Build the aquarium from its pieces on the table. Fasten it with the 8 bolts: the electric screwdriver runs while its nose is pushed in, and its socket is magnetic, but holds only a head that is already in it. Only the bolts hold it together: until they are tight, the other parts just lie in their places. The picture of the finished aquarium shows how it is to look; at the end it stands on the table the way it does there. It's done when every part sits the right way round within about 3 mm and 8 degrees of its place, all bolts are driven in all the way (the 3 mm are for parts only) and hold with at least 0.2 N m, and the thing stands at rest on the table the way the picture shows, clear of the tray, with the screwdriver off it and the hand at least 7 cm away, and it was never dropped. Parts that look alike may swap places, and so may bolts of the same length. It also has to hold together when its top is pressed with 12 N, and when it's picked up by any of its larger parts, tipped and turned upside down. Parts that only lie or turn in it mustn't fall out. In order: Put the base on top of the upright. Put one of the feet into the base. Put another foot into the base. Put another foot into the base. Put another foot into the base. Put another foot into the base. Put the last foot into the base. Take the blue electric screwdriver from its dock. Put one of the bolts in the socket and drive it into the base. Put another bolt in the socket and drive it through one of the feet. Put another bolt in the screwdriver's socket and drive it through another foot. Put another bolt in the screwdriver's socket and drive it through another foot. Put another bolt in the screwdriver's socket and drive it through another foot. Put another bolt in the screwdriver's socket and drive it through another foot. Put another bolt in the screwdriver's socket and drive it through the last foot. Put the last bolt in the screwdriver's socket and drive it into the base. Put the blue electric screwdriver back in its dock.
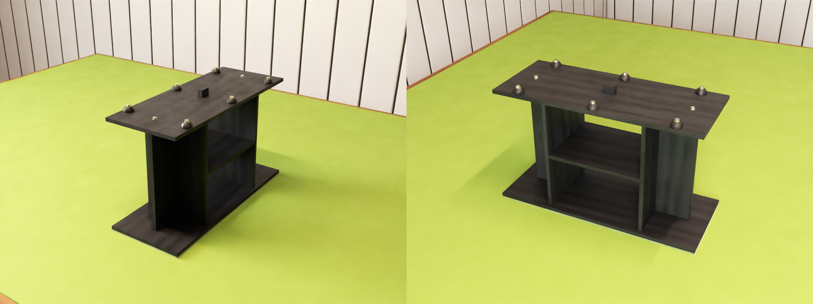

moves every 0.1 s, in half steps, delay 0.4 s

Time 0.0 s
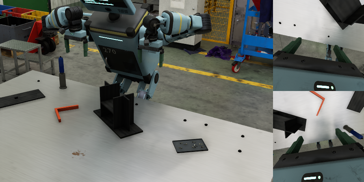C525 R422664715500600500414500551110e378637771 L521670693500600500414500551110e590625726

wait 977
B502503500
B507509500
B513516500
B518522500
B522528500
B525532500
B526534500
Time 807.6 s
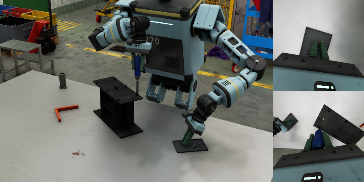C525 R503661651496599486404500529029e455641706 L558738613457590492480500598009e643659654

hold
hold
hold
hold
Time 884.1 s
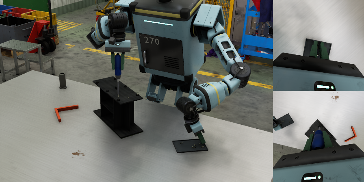C525 R481654637500599486400500502029e453638706 L581737615543590506514500401009e623665646

hold
hold
hold
hold
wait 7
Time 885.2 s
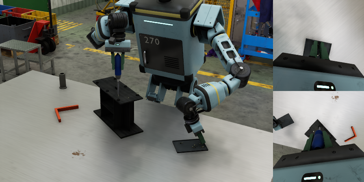C525 R481654637500599486400500502029e453638706 L581737615543590506514500401009e623665646

hold
hold
hold
hold
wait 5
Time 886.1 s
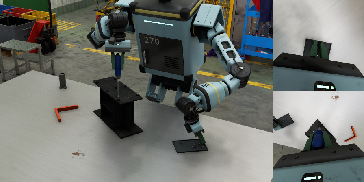C525 R481654637500599486400500502029e453638706 L581737615543590506514500401009e623665646

hold
hold
hold
hold
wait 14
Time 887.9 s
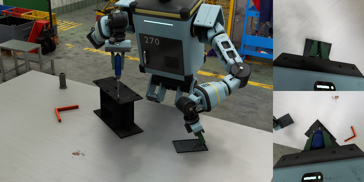C525 R481654637500599486400500502029e453638706 L581737615543590506514500401009e623665646

hold
hold
hold
hold
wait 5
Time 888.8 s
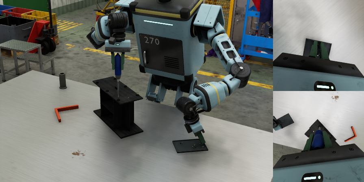C525 R481654637500599486400500502029e453638706 L581737615543590506514500401009e623665646

hold
hold
hold
hold
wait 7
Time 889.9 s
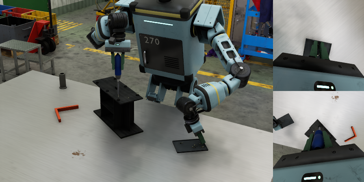C525 R481654637500599486400500502029e453638706 L581737615543590506514500401009e623665646

hold
hold
hold
hold
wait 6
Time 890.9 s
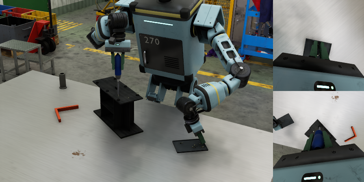C525 R481654637500599486400500502029e453638706 L581737615543590506514500401009e623665646

hold
hold
hold
hold
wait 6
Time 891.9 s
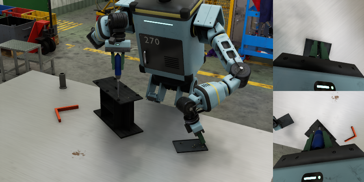C525 R481654637500599486400500502029e453638706 L581737615543590506514500401009e623665646

hold
hold
hold
hold
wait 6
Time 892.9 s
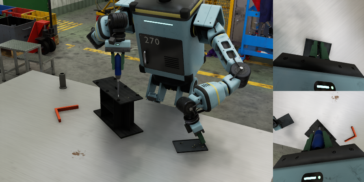C525 R481654637500599486400500502029e453638706 L581737615543590506514500401009e623665646

hold
hold
hold
hold
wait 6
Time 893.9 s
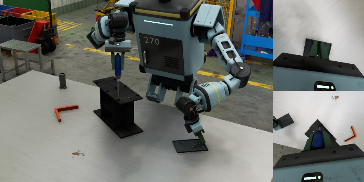C525 R481654637500599486400500502029e453638706 L581737615543590506514500401009e623665646

hold
hold
hold
hold
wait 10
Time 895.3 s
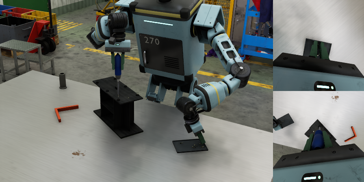C525 R481654637500599486400500502029e453638706 L581737615543590506514500401009e623665646

hold
hold
hold
hold
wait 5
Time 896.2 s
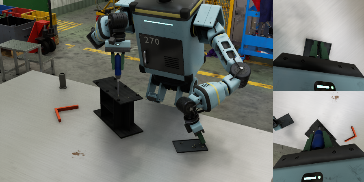C525 R481654637500599486400500502029e453638706 L581737615543590506514500401009e623665646

hold
hold
hold
hold
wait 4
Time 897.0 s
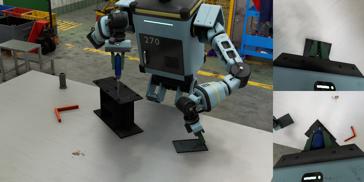C525 R481654637500599486400500502029e453638706 L581737615543590506514500401009e623665646

hold
hold
hold
hold
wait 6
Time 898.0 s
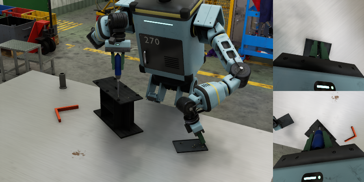C525 R481654637500599486400500502029e453638706 L581737615543590506514500401009e623665646

hold
hold
hold
hold
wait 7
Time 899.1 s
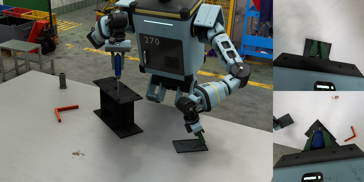C525 R481654637500599486400500502029e453638706 L581737615543590506514500401009e623665646

hold
hold
hold
hold
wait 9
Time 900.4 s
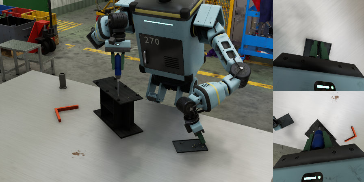C525 R481654637500599486400500502029e453638706 L581737615543590506514500401009e623665646

hold
hold
hold
hold
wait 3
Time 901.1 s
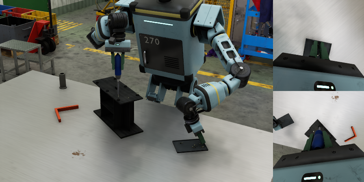C525 R481654637500599486400500502029e453638706 L581737615543590506514500401009e623665646

hold
hold
hold
hold
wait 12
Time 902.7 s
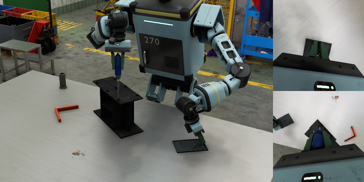C525 R481654637500599486400500502029e453638706 L581737615543590506514500401009e623665646

hold
hold
hold
hold
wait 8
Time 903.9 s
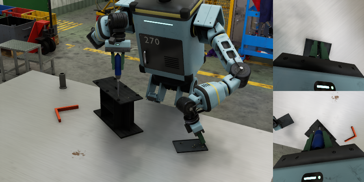C525 R481654637500599486400500502029e453638706 L581737615543590506514500401009e623665646

hold
hold
hold
hold
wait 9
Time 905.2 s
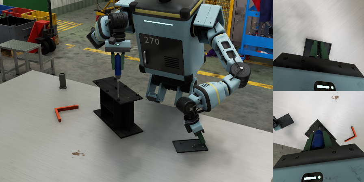C525 R481654637500599486400500502029e453638706 L581737615543590506514500401009e623665646

hold
hold
hold
hold
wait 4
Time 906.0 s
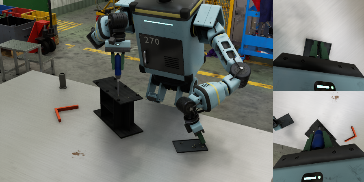C525 R481654637500599486400500502029e453638706 L581737615543590506514500401009e623665646

hold
hold
hold
hold
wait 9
